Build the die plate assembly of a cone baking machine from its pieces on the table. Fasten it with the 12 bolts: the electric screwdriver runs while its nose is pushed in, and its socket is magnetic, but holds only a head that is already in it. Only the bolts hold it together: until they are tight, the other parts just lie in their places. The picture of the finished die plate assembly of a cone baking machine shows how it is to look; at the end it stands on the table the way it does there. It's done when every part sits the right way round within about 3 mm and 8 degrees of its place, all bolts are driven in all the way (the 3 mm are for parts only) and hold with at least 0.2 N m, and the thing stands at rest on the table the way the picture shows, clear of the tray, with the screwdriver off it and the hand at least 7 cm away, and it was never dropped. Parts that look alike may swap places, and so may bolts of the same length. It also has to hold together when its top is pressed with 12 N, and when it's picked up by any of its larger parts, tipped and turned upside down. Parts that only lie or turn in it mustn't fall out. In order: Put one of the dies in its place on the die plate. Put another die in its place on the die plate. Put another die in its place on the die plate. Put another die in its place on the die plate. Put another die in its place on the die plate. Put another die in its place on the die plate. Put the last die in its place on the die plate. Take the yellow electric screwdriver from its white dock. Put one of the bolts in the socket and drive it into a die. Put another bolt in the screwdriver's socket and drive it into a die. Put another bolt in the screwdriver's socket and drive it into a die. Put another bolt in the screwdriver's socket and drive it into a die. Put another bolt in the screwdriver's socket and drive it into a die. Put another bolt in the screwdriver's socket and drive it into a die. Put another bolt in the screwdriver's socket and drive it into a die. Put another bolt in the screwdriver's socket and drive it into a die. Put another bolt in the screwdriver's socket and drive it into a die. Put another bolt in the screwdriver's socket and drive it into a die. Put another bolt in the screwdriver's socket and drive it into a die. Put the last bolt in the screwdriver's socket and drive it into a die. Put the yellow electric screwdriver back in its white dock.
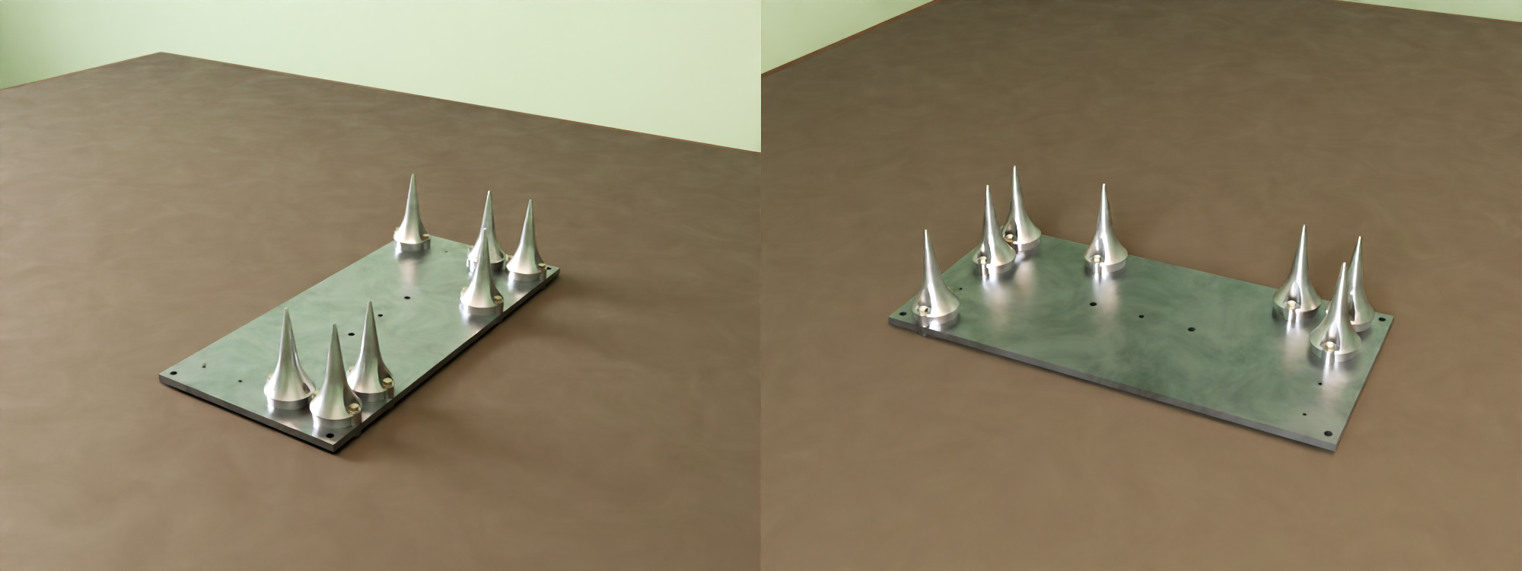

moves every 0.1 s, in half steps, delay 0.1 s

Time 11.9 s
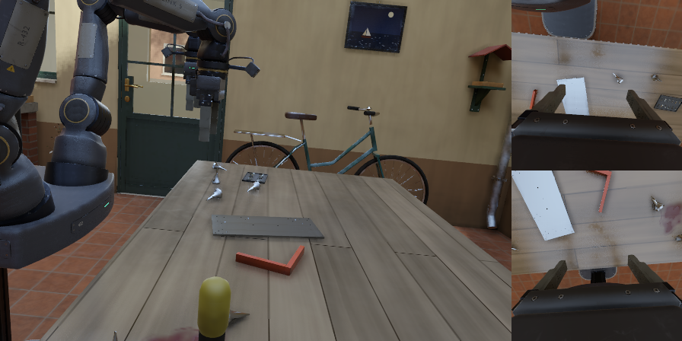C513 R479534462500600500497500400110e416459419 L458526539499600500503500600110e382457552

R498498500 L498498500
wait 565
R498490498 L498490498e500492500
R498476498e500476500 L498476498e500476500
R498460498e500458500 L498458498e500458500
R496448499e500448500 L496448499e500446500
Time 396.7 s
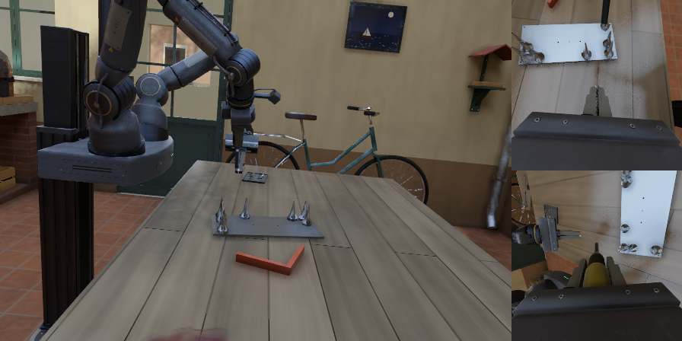C513 R495542517501578563515562423035e434448483 L496576556498579439400500502002e472472640

R502522561514500500500
R502522539506500501500
R499512518
hold
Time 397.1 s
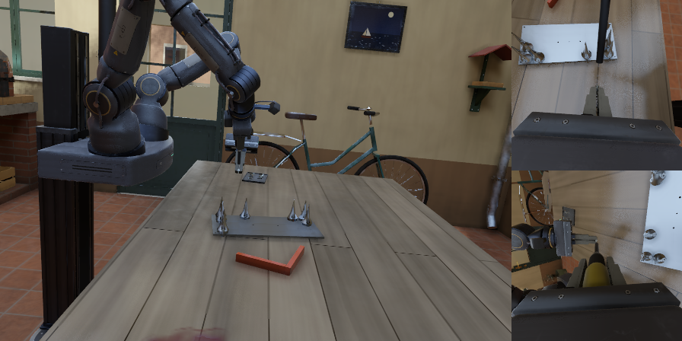C513 R496547528501571570515569430035e439450483 L496576556498579439400500502002e472472640

hold
hold
hold
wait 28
R498504510
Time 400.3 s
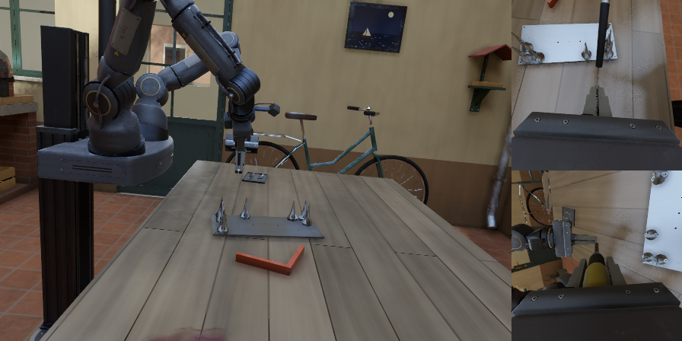C513 R496547528501571570515569429035e439450483 L496576556498579439400500502002e472472640

R498514522
R500520526
R498518522
R498512514
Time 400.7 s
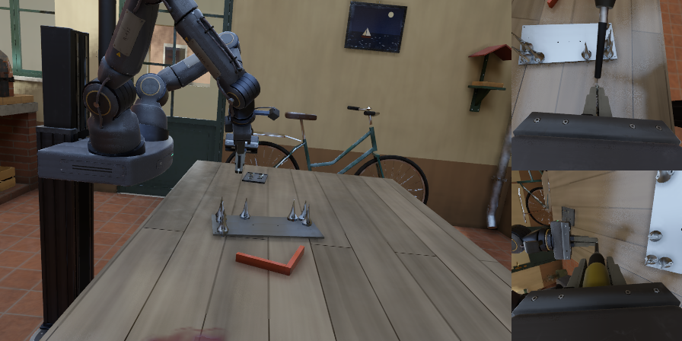C513 R496551532501571570515569429035e442451483 L496576556498579439400500502002e472472640

R498506510
R499506508 L498496502
R498508510
R498508510
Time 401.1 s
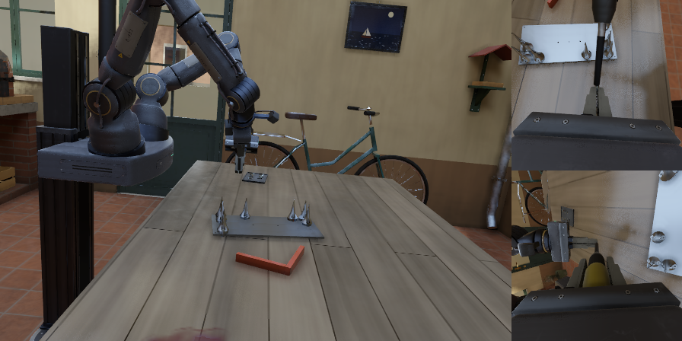C513 R496553534501571570515569430035e444452484 L496576556498580439400500502002e472472640

R496508512
R496506512
R494504511
R496502510
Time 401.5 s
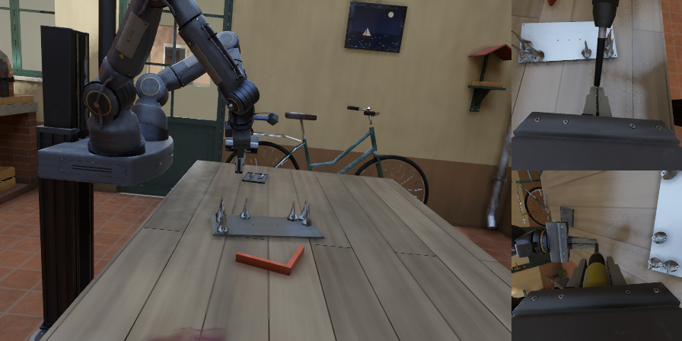C513 R496553535501571570515569429035e444452484 L496576557498580440400500502001e472471640

R497500508
R497498504
R496498497
R497498495
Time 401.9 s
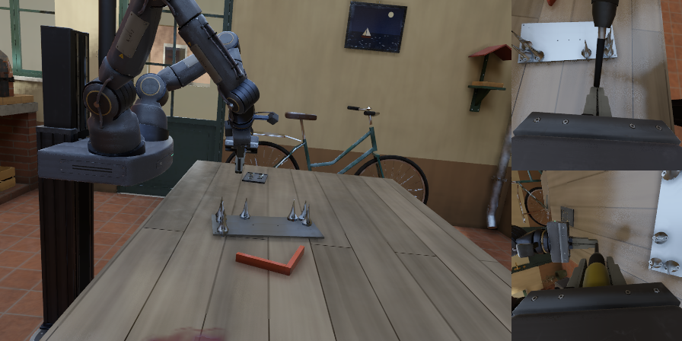C513 R496553535501571570515569429035e444452484 L496576557498580440400500502001e472472640

hold
hold
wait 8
R496498499
R494492497
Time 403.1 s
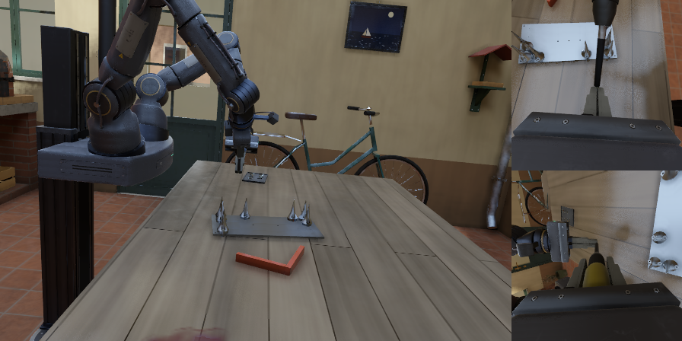C513 R496553534501571570515569430035e444452484 L496576556498580440400500502001e472472640

R495492495
R496492497
R498498502
R497502506
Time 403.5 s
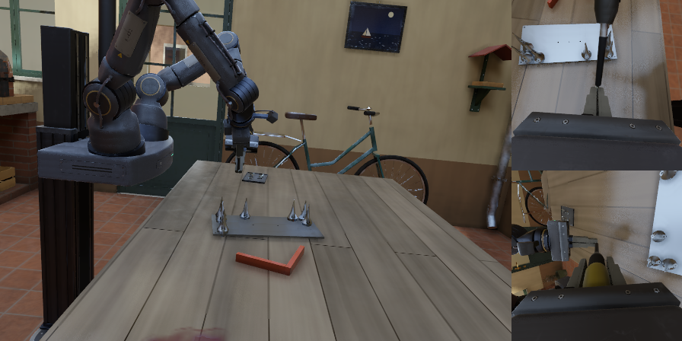C513 R495552534501571570515569429035e443452484 L496575556498579439400500502001e472472640

R496506510
R498508512
R498508512
R498504512
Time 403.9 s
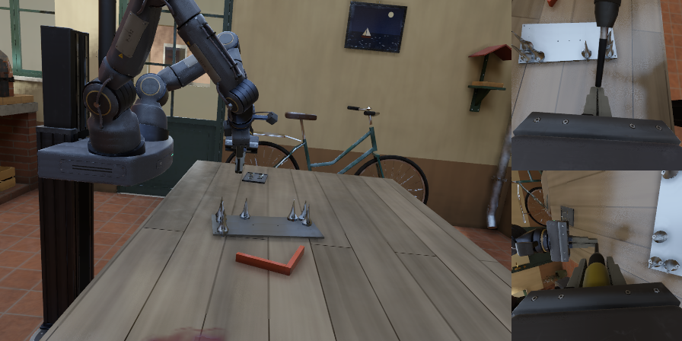C513 R495553535501571570515569430035e444452484 L496576557498580440400500502001e472472640

R496500510
hold
R495500503
R496498497
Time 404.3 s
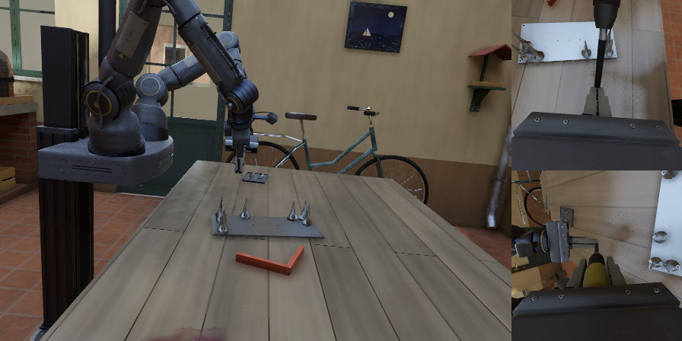C513 R495553535501572570515569429035e444452484 L496576557498580440400500502001e472472640

R497496495
hold
hold
hold
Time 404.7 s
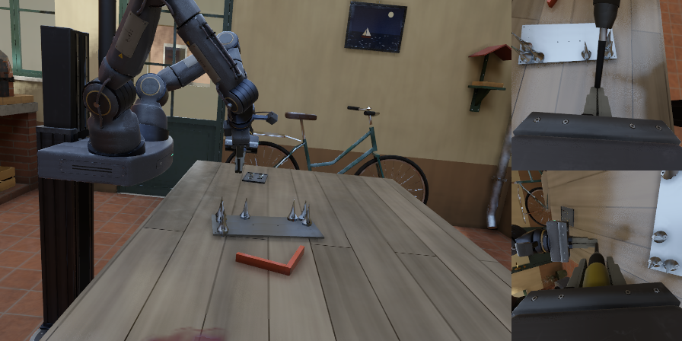C513 R495553534501571570515569429035e444452483 L496575556498580439400500503001e472472640

hold
hold
hold
hold
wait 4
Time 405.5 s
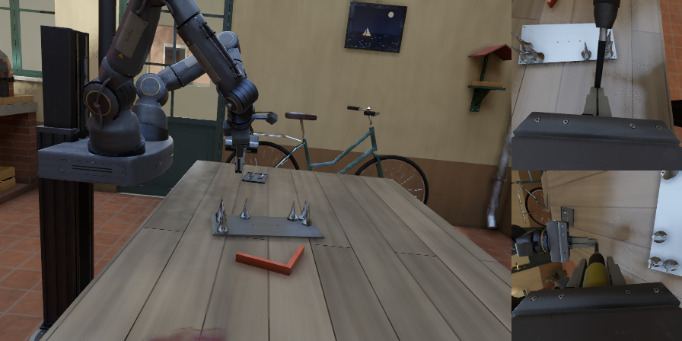C513 R495553534501571570515569429035e444452483 L496575556498580439400500503001e472472640

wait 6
L498500500500500500514
L498500500500500500508
hold
L498498500
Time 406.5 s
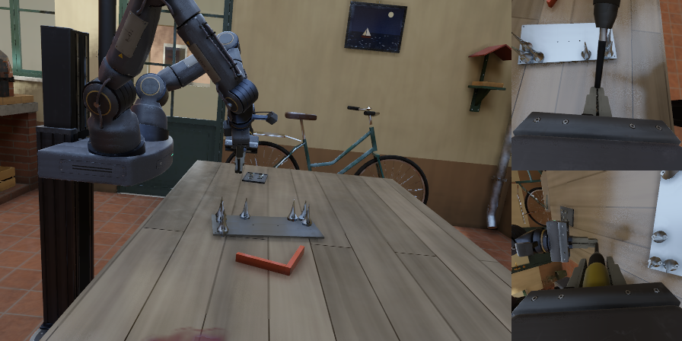C513 R495553535501571570515569429035e444452484 L496576556498580439400500503014e472472640

hold
hold
R496496497 L499496504
R496484485 L501480518
